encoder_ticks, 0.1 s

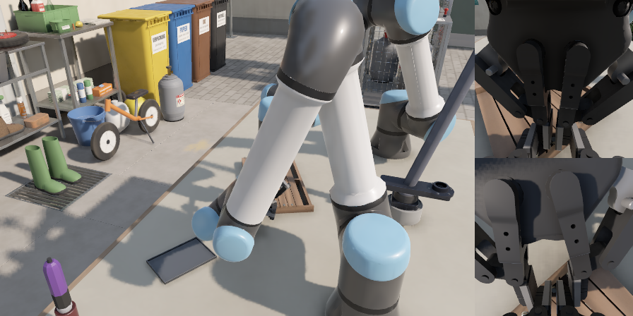R joints 49 28 101 131 90 -23, 359 129 812, 2 1 -100, 95 -31 1, 5. L joints -14 16 142 108 32 35, 363 148 808, -19 -92 -34, -98 20 0, 32. Camera 72 1046 1454, 34 -82 -47, -93 -38 -2
2608,2370,3197,3535,3076,1789,5,1886,2235,3668,3281,2415,2446,32

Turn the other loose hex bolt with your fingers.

2607,2388,3209,3556,3074,1788,0,1888,2236,3670,3289,2414,2453,0
